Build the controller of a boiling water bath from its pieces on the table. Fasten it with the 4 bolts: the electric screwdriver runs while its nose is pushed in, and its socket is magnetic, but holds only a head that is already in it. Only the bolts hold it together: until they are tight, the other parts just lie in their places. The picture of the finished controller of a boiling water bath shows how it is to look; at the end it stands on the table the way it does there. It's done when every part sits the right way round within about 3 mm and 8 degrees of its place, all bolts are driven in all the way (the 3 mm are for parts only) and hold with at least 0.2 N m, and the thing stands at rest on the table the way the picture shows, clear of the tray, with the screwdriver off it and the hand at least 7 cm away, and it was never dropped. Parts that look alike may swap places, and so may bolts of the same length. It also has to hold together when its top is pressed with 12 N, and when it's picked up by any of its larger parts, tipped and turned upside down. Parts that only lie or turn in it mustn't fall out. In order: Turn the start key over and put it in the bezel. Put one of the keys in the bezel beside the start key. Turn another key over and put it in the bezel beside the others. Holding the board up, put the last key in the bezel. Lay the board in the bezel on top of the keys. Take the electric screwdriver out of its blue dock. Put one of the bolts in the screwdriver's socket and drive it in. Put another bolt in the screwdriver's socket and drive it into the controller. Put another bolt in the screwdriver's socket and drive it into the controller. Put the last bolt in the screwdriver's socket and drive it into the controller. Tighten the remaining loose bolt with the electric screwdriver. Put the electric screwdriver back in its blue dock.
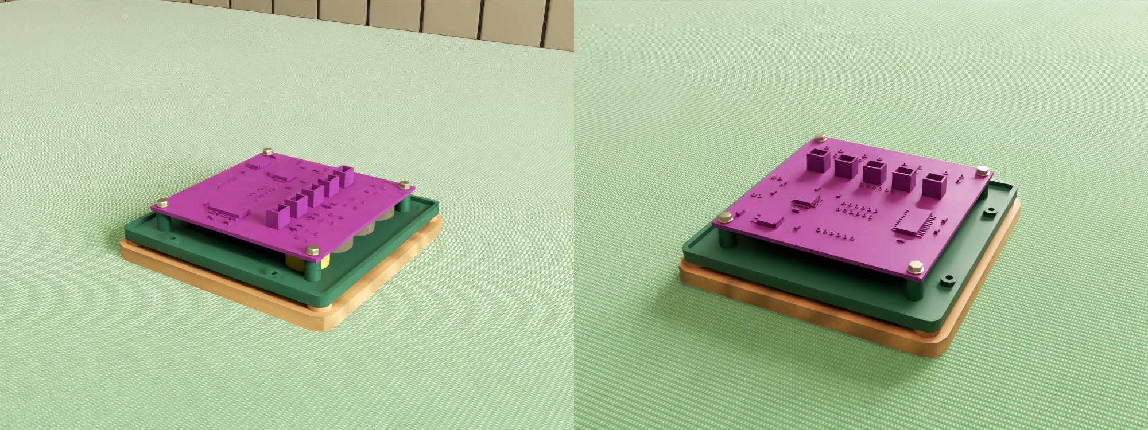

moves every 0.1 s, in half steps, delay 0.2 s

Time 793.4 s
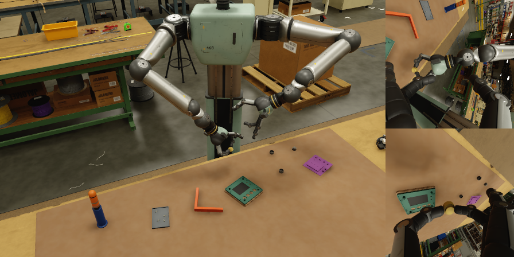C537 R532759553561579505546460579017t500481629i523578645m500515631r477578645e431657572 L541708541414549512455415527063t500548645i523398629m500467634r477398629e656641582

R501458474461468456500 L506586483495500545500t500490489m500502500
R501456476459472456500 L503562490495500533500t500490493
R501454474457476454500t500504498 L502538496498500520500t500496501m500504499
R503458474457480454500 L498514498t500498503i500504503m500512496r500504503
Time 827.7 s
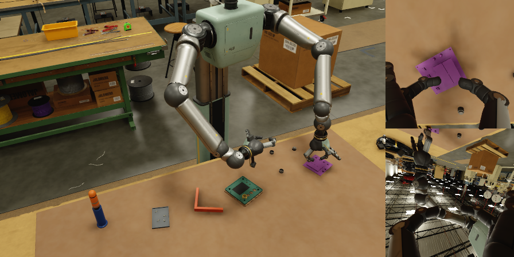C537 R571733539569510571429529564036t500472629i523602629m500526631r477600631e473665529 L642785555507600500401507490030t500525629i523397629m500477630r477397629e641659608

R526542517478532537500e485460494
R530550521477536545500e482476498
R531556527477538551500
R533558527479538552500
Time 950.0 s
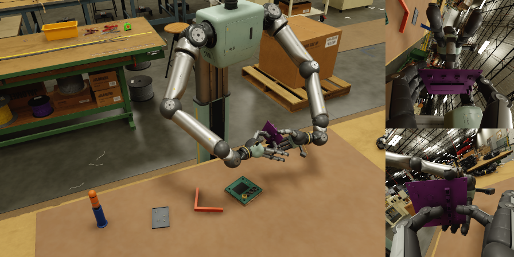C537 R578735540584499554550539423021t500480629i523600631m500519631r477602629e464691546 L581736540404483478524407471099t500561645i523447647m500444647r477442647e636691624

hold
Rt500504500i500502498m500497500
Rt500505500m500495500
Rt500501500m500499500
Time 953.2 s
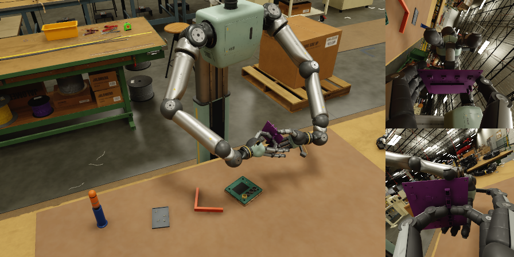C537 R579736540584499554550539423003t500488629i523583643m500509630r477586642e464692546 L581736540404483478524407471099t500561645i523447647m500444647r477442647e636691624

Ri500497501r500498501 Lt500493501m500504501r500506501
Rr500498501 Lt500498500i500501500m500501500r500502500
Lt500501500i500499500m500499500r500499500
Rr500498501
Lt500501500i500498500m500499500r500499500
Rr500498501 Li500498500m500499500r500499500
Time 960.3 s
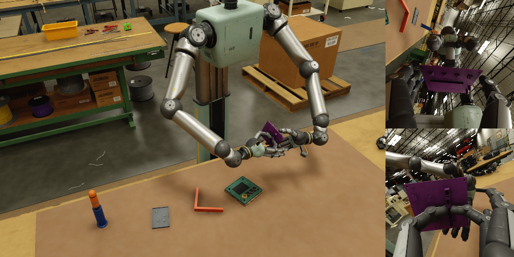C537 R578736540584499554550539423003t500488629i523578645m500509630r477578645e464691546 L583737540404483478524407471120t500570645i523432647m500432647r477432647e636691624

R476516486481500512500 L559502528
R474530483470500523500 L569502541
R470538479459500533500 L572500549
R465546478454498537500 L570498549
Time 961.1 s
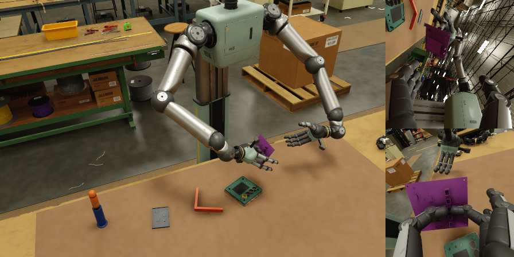C537 R565751531574550545542517411003t500488629i523578645m500509630r477578645e457679540 L608738553404483477524407471120t500570645i523432647m500432647r477432647e645689632

R465554478456486543500 L498498504
R465554476457486545500
R467552475457484547500
R469552477459482547500
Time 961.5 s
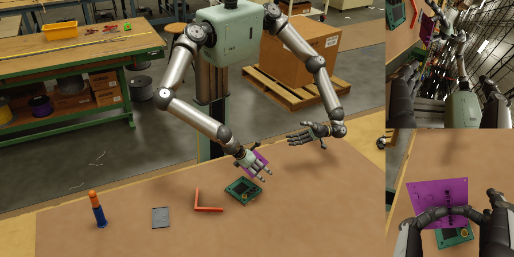C537 R557764524550582528548501412003t500488629i523578645m500509630r477578645e459673536 L610738554404483478524407471120t500570645i523432647m500432647r477432647e646688632

R474550479464484544500
R480546486470486539500e575508486
R487544491481490526500
R491546495491496511500t500505497
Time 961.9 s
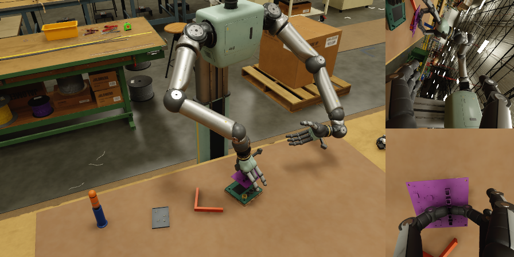C537 R550776518517598506560494420003t500488629i523578645m500509630r477578645e471674533 L610738555404483478524407471120t500570645i523432647m500432647r477432647e646688632

R492540499
R496530500
R498518502
hold
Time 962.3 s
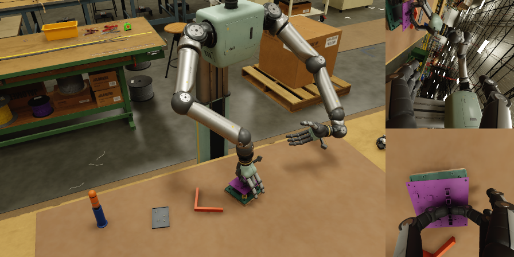C537 R548786516509600500563495422003t500488629i523578645m500509630r477578645e478677533 L610738555404483478524407471120t500570645i523432647m500432647r477432647e646688633

R502498502500500500500
hold
hold
hold
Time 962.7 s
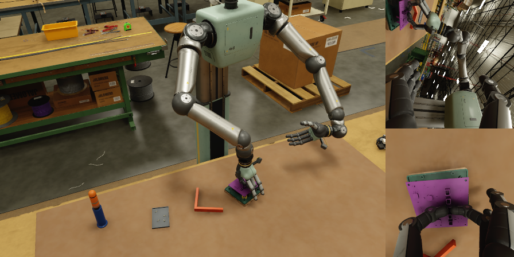C537 R548787516509600500563495422003t500488629i523578645m500509630r477578645e479678533 L610738555404482478524407471120t500570645i523432647m500432647r477432647e646688632

hold
hold
hold
hold
R498498502
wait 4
R500498502500500504500
R500502504503496508500
R502506504503494510500
R500510502503496508500
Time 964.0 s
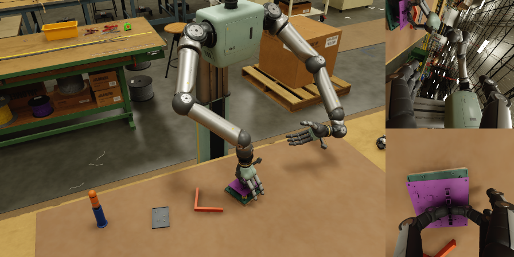C537 R548787516508600501563496422003t500488629i523578645m500509630r477578645e480678533 L610738555404483478524407471120t500570645i523432647m500432647r477432647e646688632

R498514502501498506500
R498516502
R500510504
R498504502
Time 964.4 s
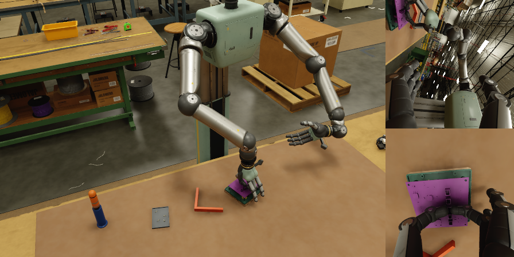C537 R548790517502600503565501424003t500488629i523578645m500509630r477578645e485679533 L610738554404482478524407471120t500570645i523432647m500432647r477432647e646688632

hold
hold
hold
hold
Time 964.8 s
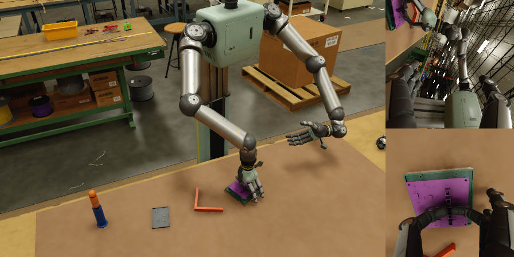C537 R548792517502600503565501424003t500488629i523578645m500509630r477578645e486680534 L610738555404483478524407471120t500570645i523432647m500432647r477432647e646688633

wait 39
R500498502
hold
R500500502
R500502502
hold
hold
hold
hold
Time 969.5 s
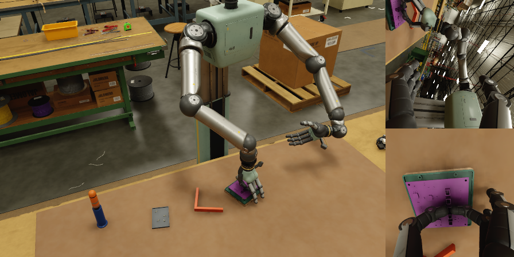C537 R548792517502600502565501424003t500488629i523578645m500509630r477578645e487680534 L610738555404482478524407471120t500570645i523432647m500432647r477432647e646688632

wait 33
Rm500493497
hold
hold
Rt500505497m500492496
Rm500492495
hold
hold
Rt500503498m500495497
Rt500501500m500499500
Rt500499500m500501500
hold
Rt500498500m500502500
Rt500497500i500510495m500504500r500510495
Ri500516491r500516491
Ri500516490r500516490
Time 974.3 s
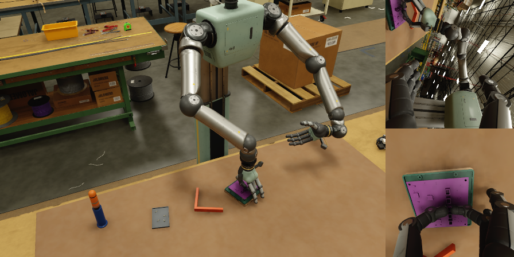C537 R548792517502600503565501424003t500488629i523578645m500509631r477578645e487680534 L610738555404482478524407471120t500570645i523432647m500432647r477432647e646688632

Ri500513491r500515490
Ri500510493
Ri500507495r500507495
R498496502
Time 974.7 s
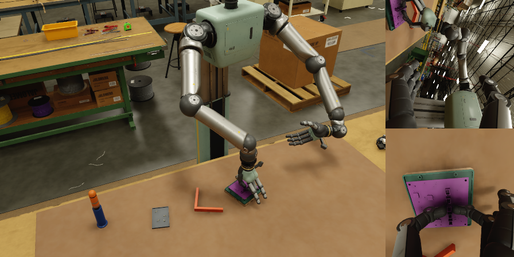C537 R548792517502600503565501424009t500486628i523595635m500513631r477595635e487680534 L610738555404482478524407471120t500570645i523432647m500432647r477432647e646688632

R498494502i500501499
R500492502r500502498
R500488502t500497501i500502498m500503500
R498480500t500494501m500506500
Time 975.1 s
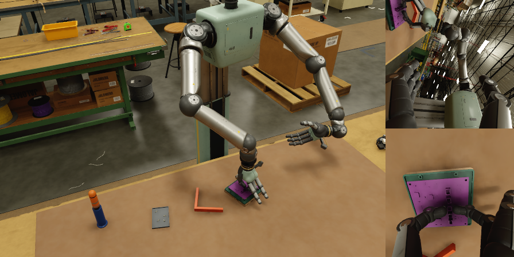C537 R548792517502600503565501424009t500486628i523601630m500513631r477601631e486680534 L610738555404482478524407471120t500570645i523432647m500432647r477432647e646688632

R498476500m500506500
R500478500
R500484502500500502500
R500490502
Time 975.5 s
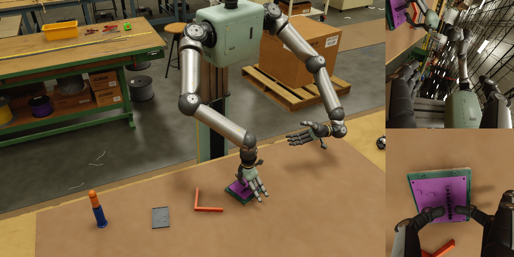C537 R548789516502600502565501424018t500482629i523601631m500517631r477601631e485679533 L610738555404482478524407471120t500570645i523432647m500432647r477432647e646688632

Rt500499500
hold
hold
hold
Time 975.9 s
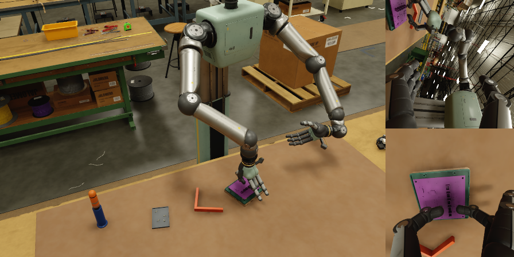C537 R548786516501600502565501424021t500480629i523601631m500519631r477601631e485678532 L610738555404482478524407471120t500570645i523432647m500432647r477432647e646688632

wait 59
L498496502500500498500t500498500i500501500r500501500
R500484502 L498494500505500491500t500495500i500504500m500504500r500504500
R500464500 L498492496512502481500t500491500i500508500m500507500r500508500
R498442500e488470485 L497488494520502466500t500490500i500510500m500510500r500510500
R496426502 L495484490527500455500t500491500i500510500m500510500r500510500
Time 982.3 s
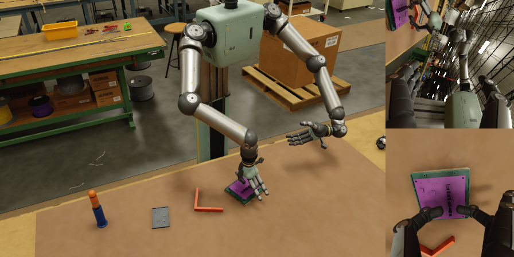C537 R548785517501600503565501424022t500480629i523601631m500519631r477601631e485677532 L609738554404485477521407470117t500568645i523434647m500433647r477434647e648687633

R498414502 L495482488531498448500t500493500i500511500m500510500r500510500
R498406502e488452483 L493480487532496444500t500495500i500511500m500510500r500511500e536410494
R498406504e496434478 L492480485532494442500t500494500i500511500m500510500r500511500
R500406504e502420478 L492480485532492442500t500493500i500511500m500511500r500511500
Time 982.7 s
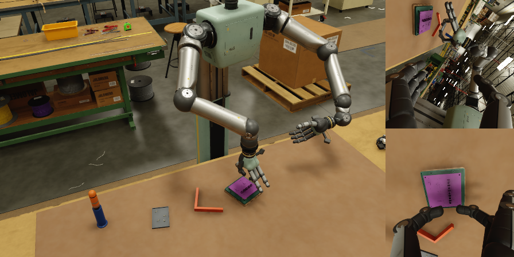C537 R548770516501600502565501424022t500480629i523601631m500519631r477601631e480670529 L609736551404519478493413452094t500557645i523447647m500445647r477446647e660670636

R500404502e504412479 L492482485532490442500t500492500i500511500m500511500r500511500
R500404502e504410483 L490482483530488440500t500491500i500512500m500511500r500511500
R498416502e505418489 L488484485528486441500t500491500i500505500m500511500r500505500
R498424500e503428494 L488482483526484441500t500490500i500505500m500505500r500505500
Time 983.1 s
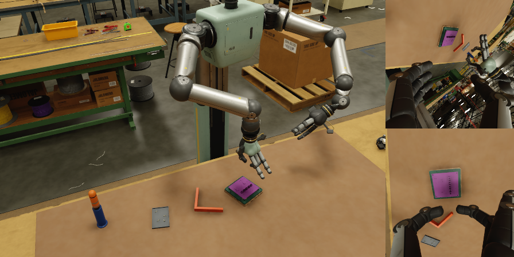C537 R548750517501600502565501424022t500480629i523601631m500519631r477601631e479653525 L608733548423562482464436432075t500551645i523460647m500458647r477459647e663652632

R498444502e504448498 L486484483524482441500t500491500i500503500m500505500r500504500e443438422
R498464504 L486486485522482441500t500490500
R500480504e506482499 L488484483518482444500t500498499i500502499m500503499
L489490487515484452500t500495499i500504499m500504499r500505499
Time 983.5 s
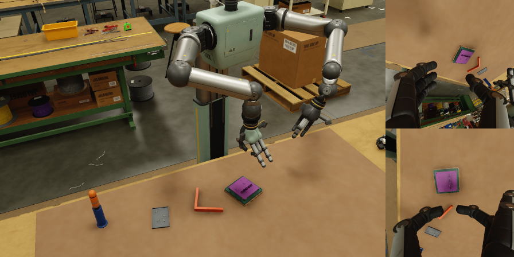C537 R548735516501600502565501424022t500480629i523601631m500519631r477601631e478638523 L607731545454588489453466418057t500542645i523467647m500467647r477466647e656638619

L491490491510488463500t500491498i500506499m500505499r500506499
L496492496507492475500t500489498i500506499m500506499r500507499
L498498502505496487500t500499500i500498500m500497500r500498500
Li500496501
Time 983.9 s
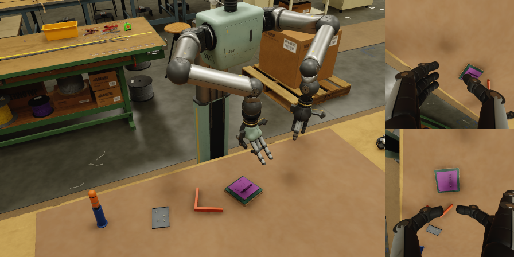C537 R547732517501600502565501424022t500480629i523601631m500519631r477601631e478636524 L605728541494600498457496410044t500534644i523471646m500472646r477471646e639630605

Lt500504501
hold
hold
hold
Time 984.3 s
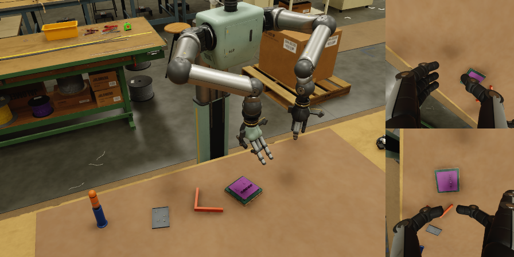C537 R548732517501600502565501424022t500480629i523601631m500519631r477601631e478636523 L605728541500600500459500409044t500532644i523470647m500470646r477470646e636629602

R498498502 B500497498
B501492494
B502485489
B502479484
